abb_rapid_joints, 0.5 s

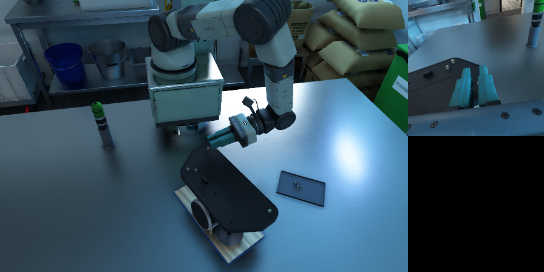R joints -29 62 19 115 -60 93 5, 311 42 924, 12 -96 -23, -99 -12 0, 13. Camera 883 -113 1517, -70 16 -69, 20 98 2
MoveAbsJ [-29.1,61.6,18.9,114.7,-59.6,93.1,4.6], vmax, fine, tool0;
g_MoveTo 13.4;

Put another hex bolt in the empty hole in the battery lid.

MoveAbsJ [-21.4,58.1,24.5,97.4,-40.7,90.7,1.6], vmax, fine, tool0;
g_MoveTo 20.4;
